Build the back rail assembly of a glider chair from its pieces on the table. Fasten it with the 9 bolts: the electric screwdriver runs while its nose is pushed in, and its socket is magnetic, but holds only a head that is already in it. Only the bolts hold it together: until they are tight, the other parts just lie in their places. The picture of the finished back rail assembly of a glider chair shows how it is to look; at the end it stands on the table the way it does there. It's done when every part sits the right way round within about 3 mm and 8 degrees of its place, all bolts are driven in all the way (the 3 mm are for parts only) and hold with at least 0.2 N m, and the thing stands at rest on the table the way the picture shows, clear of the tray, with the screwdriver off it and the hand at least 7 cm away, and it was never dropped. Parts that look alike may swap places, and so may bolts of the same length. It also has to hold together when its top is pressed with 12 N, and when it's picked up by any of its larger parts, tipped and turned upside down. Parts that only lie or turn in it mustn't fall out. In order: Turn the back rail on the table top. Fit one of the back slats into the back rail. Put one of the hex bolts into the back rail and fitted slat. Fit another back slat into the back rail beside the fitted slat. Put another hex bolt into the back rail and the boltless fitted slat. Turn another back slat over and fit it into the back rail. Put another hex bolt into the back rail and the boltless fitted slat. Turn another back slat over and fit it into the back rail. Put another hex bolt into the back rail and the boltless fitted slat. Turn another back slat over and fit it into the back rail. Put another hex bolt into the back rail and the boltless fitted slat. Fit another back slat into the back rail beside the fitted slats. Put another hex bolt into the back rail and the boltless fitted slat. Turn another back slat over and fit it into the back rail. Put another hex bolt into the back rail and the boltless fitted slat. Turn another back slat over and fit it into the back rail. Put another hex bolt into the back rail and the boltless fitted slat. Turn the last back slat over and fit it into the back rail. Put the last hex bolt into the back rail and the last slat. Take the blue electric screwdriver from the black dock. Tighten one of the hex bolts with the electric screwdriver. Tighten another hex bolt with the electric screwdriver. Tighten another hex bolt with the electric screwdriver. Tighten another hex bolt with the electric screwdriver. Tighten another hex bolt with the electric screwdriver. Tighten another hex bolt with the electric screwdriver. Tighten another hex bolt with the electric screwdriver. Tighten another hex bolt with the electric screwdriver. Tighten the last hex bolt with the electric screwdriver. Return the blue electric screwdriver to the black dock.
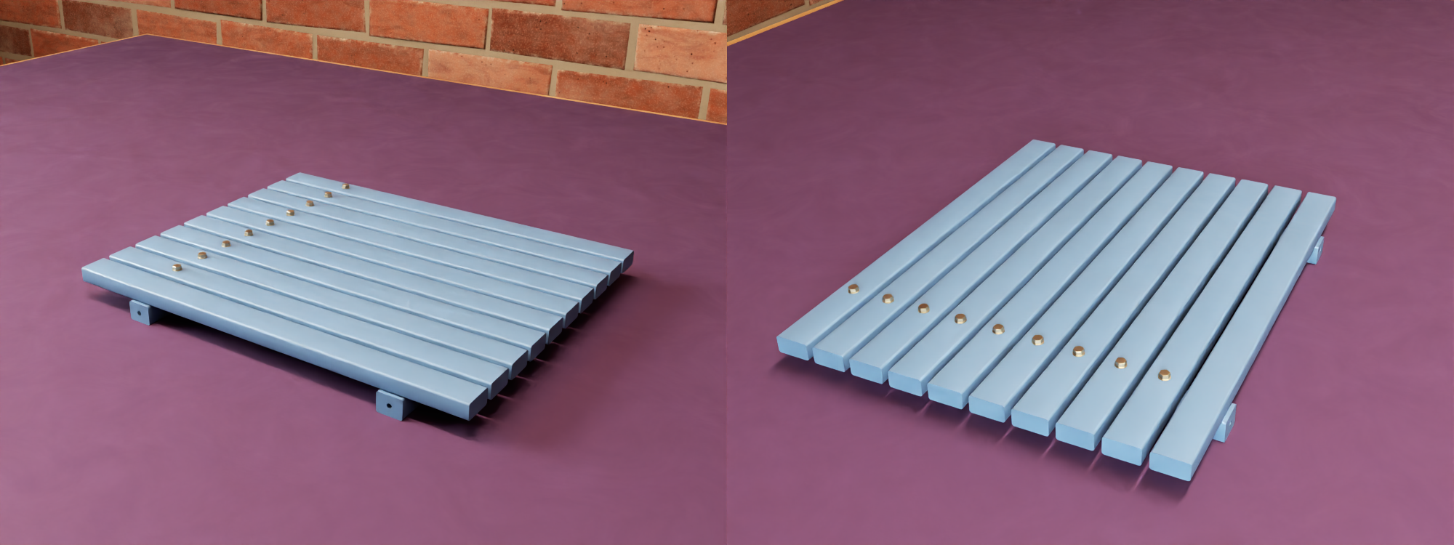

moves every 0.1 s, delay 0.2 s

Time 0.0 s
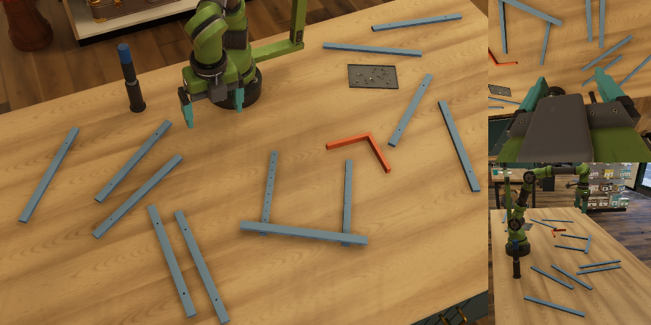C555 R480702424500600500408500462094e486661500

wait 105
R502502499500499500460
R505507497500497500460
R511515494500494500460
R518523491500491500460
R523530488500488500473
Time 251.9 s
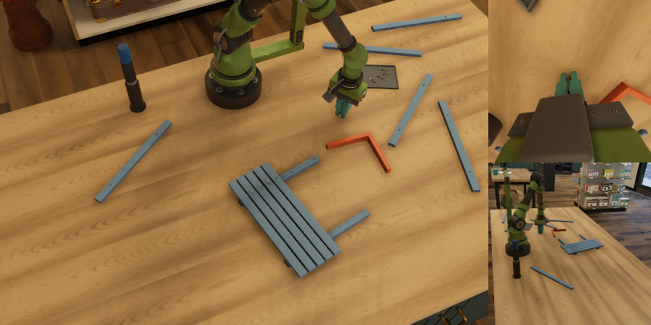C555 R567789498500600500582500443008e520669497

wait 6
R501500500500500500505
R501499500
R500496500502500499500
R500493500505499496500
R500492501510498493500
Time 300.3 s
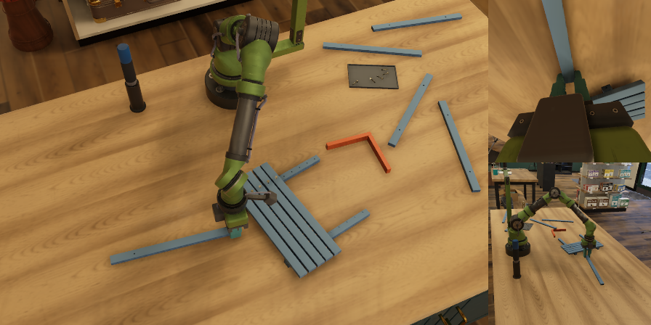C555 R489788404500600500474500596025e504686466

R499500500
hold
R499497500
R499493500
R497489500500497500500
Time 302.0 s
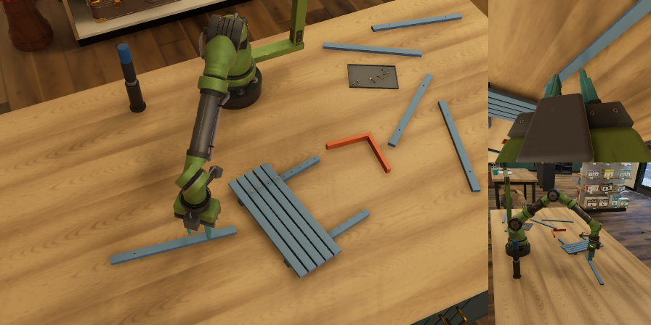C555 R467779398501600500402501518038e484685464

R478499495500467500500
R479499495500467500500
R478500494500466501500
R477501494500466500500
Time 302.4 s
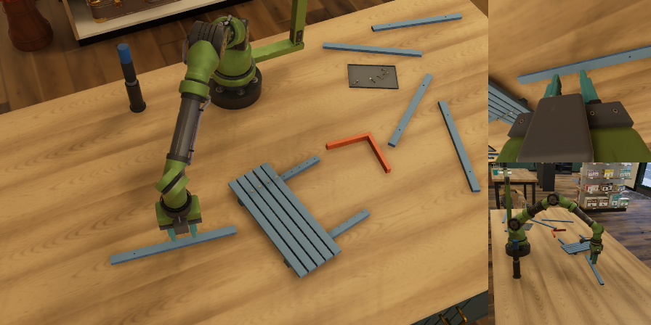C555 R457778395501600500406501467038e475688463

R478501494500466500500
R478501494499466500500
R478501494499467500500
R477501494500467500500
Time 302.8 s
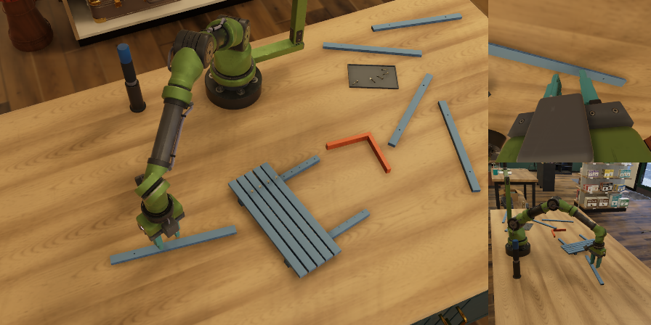C555 R447779393500600500435500424038e468693462

R478502494500466500500
R477501494500466500500
R477501494500467500500
R480501495500470500500
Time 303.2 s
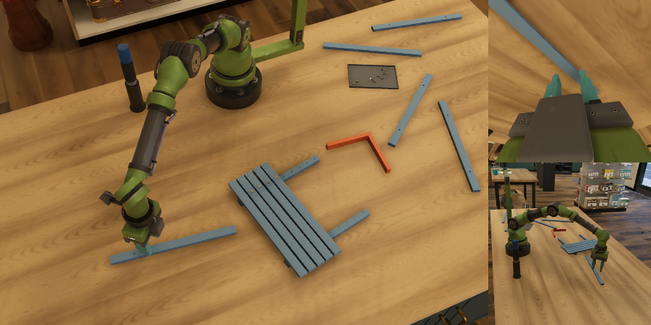C555 R437779390500600500481500402038e460699460

R483501495499473500500
R487501496499480500500
R492501497500488500500
R496500499500494501500
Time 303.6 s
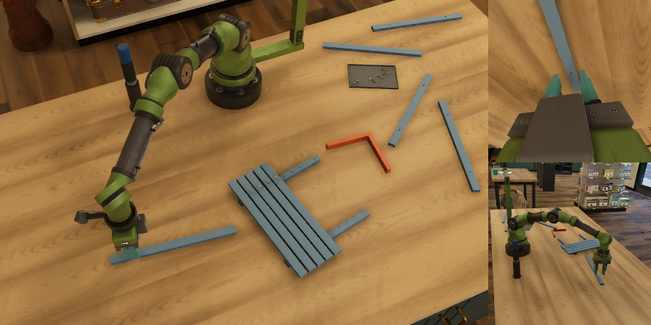C555 R429780388501600500521500402038e456706459

hold
hold
hold
hold
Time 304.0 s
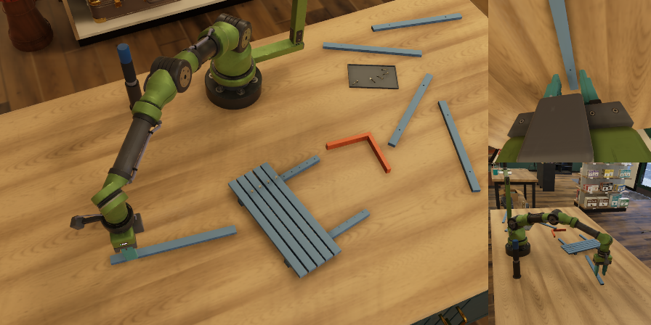C555 R428780388500600500526500403038e456707459

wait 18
R501501500
R506503501
R513505503
R519507504
R522508504
R519511504
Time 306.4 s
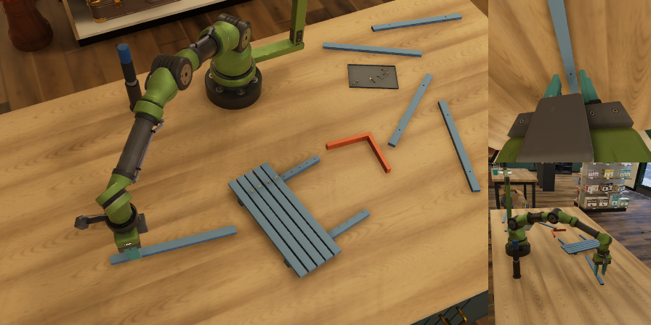C555 R432782389500600500526500403038e457703460

R513511503
R506509502
R502506500
R500503500
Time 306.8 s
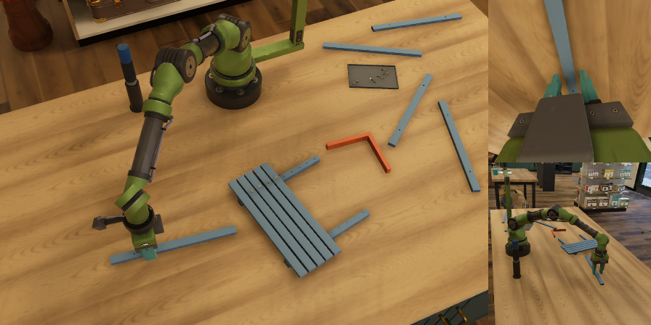C555 R439786390500600500526500403038e459701460

hold
R499500500500500500497
hold
hold
R500500500500500500497
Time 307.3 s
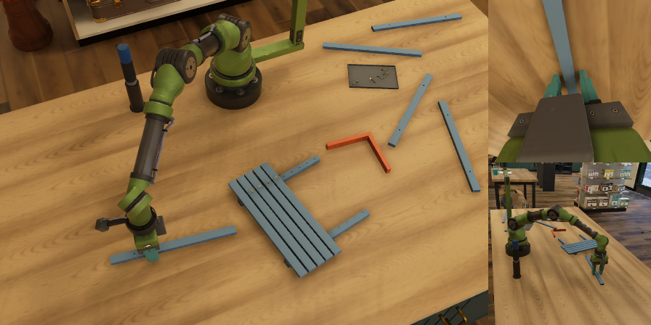C555 R439787390500600500526500403037e459702460

hold
R500500500500500500497
hold
R500500500500500500497
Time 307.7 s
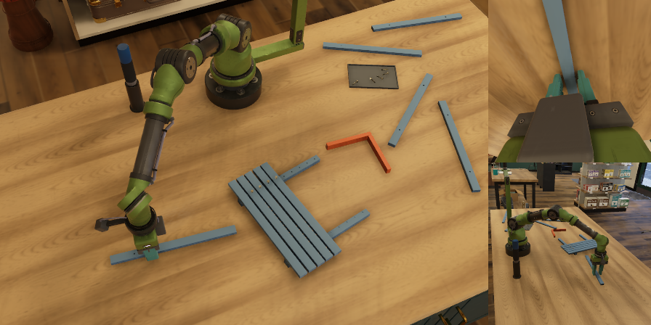C555 R439787390500600500526500403029e459702460

hold
R500500500500500500497
hold
R500500500500500500497
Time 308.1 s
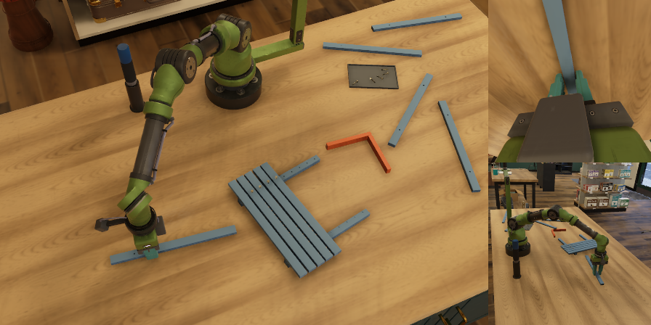C555 R439787390500600500526500403023e459702460

hold
R501500500500500500497
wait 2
R500500500
hold
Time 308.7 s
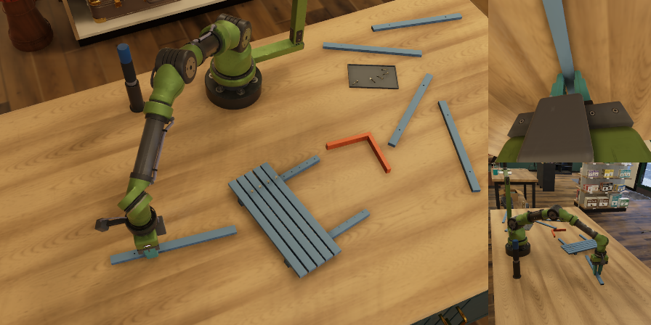C555 R439787390500600500526500403021e459701460

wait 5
R500497500
R500494500
R500487500
R500480500
R502476501500501499500
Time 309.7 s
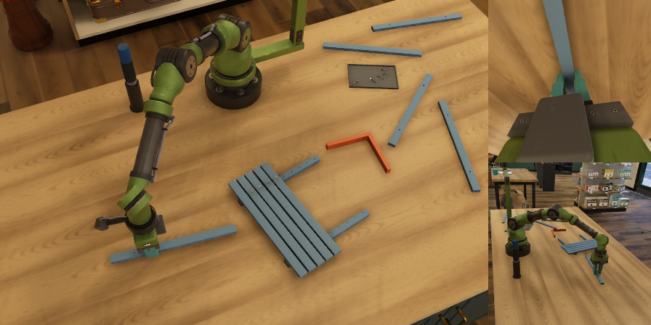C555 R439784390500600500526500403021e459700460

R506475503500503499500
R515477507499506500500
R525482511497509500500
R533487515496513499500
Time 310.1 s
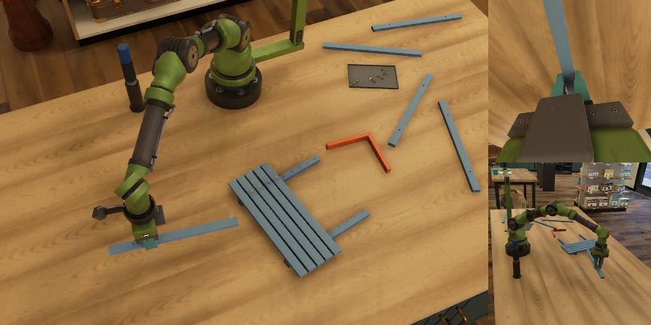C555 R443774392500600499521499402021e462693464

R539491519496516499500
R542494521497517499500
R543496521496518500500
R543497521496518500500
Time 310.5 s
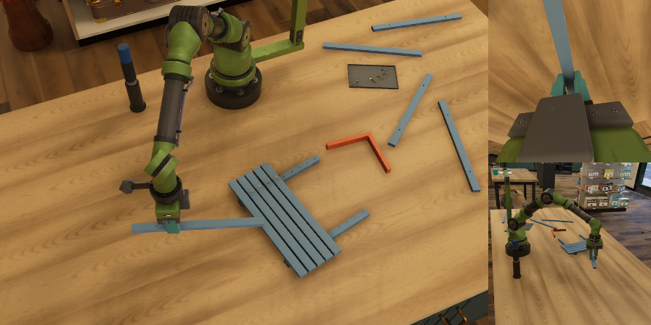C555 R459769400500600493498493400021e470679473

R543497522496518500500
R544498522496518501500
R544500522497518501500
R543501521497518501500
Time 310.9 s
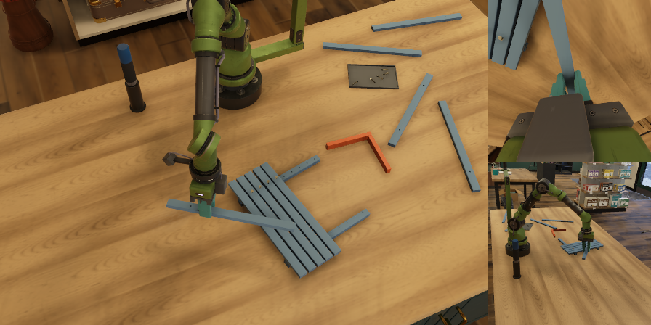C555 R479768409495599486471485405021e482669483

R542501520496517502500
R542502519496517502500
R541502520497518502500
R541502520497518502500
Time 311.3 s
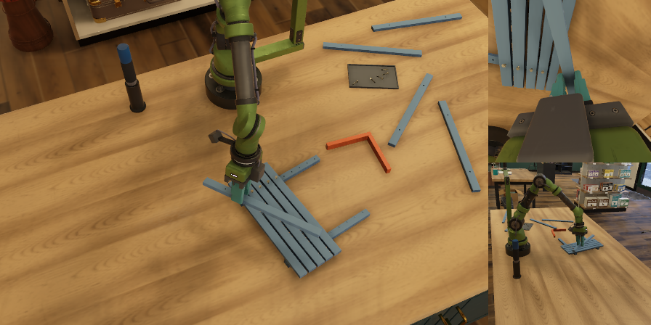C555 R498769418488598482448479417021e493665489

R542502520497518502500
R540504519497517502500
R537507517498516503500
R530509514498513502500
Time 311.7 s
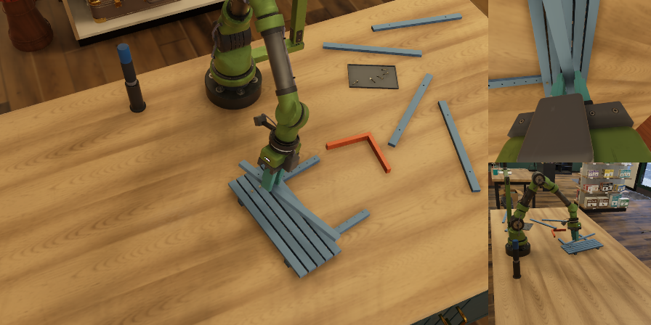C555 R516770427480596482429473435021e503665492

R522511511499509501500
R512511507500505501500
R505508503500502500500
R502505501
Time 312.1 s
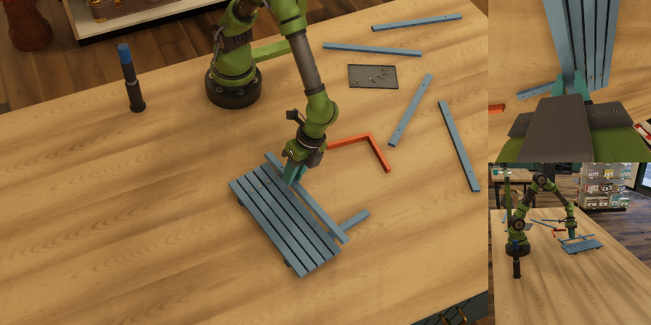C555 R526775432474595484421470447021e511668491

hold
hold
R499499500499500500500
hold
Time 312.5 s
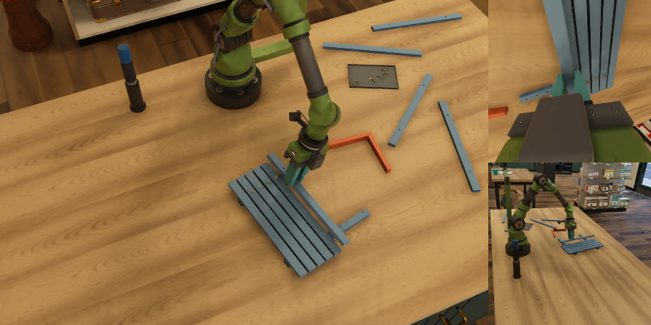C555 R527776433474595484420470447021e512668490

R500500500
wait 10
R502504501
R503508502
R504510502
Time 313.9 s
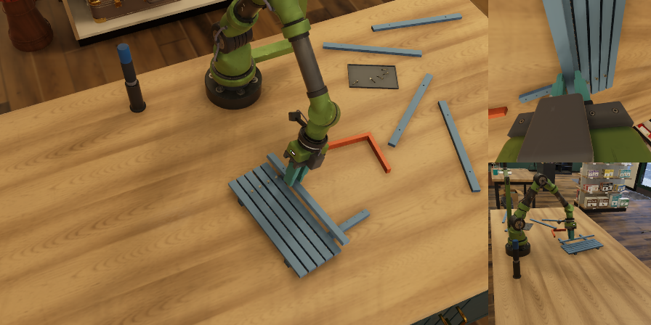C555 R526777433474595483420469448021e512669490

R503510502
R502508502
R501505501
R501503500
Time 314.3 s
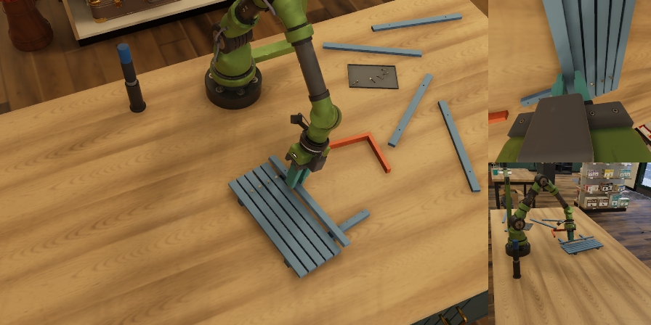C555 R528781434474595484421469448021e514670489

R500502500
R500501500
R500501500
R500501500
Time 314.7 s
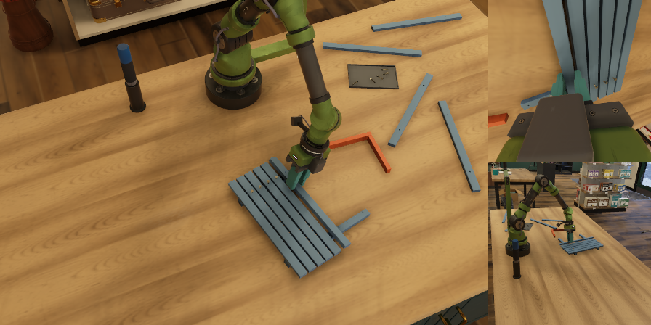C555 R528782434474595483420469448021e515671488

R500502499500500500507
hold
R500500500
hold
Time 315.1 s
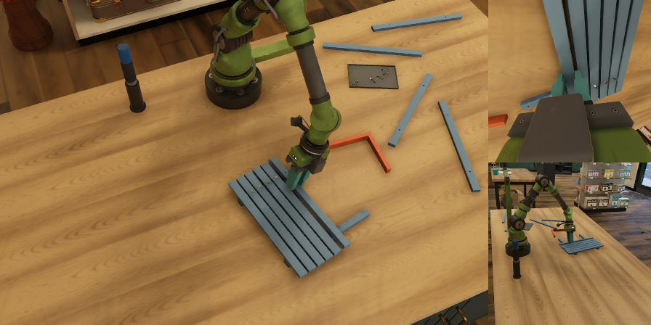C555 R528783434474595484421469448021e515671488

hold
hold
hold
hold
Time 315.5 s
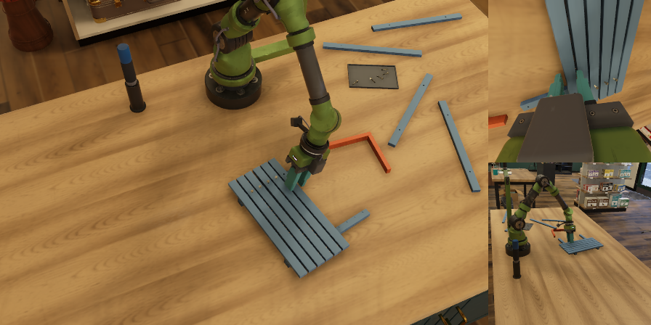C555 R528783434474595484420469448028e515671488

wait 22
R500497500
R500493501500500500483
R503488505
R507485510501500499500
R515485519501500498500
